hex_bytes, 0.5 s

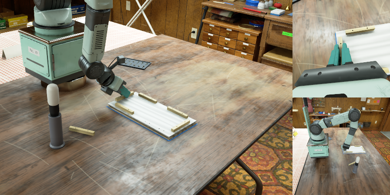R -55 617 1224, 51 70 50, 73 -4 -68, 10. Camera 655, 2 46 89, 100 -5 0

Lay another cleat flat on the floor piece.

7D87FB80C800800800FFF
